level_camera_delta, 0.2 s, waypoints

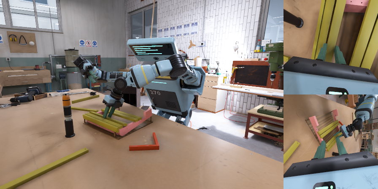R -335 142 1138, 65 57 -51, 34 -81 -48, 34. L -198 319 877, -42 91 4, 61 25 75, 26. Base. Camera 1153, 0 22 98, 100 0 0

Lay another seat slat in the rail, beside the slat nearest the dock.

L501500499500500500515
